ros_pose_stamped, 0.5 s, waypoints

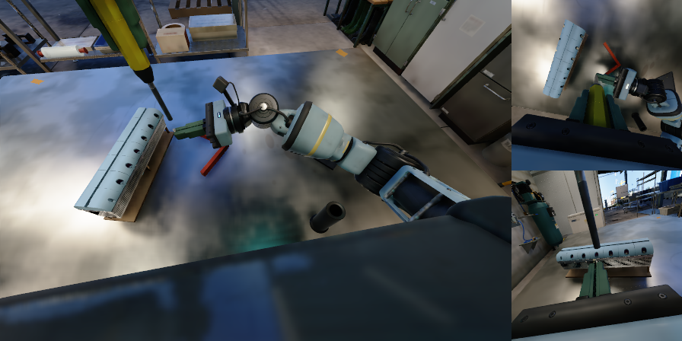R 531 120 895, 0 99 -16, 100 0 0, 2. L 545 132 1088, -1 -1 -100, 0 -100 1, 30. Base. Camera 209 -12 1205, 51 -9 -85, -17 -99 0
right_pose: {position: {x: 0.5309, y: 0.1201, z: 0.8948}, orientation: {x: -0.540, y: -0.539, z: -0.457, w: 0.458}}
right_gripper: {position: 0.0017}
left_pose: {position: {x: 0.5448, y: 0.1316, z: 1.0878}, orientation: {x: 1.000, y: -0.001, z: -0.003, w: 0.005}}
left_gripper: {position: 0.0296}
base: {forward: 0.0000, left: 0.0000, turn_left: 0.000}

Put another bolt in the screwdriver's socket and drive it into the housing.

right_pose: {position: {x: 0.5307, y: 0.1201, z: 0.8949}, orientation: {x: -0.540, y: -0.539, z: -0.457, w: 0.458}}
right_gripper: {position: 0.0000}
left_pose: {position: {x: 0.5429, y: 0.1319, z: 1.0854}, orientation: {x: 1.000, y: -0.002, z: -0.003, w: 0.005}}
left_gripper: {position: 0.0003}
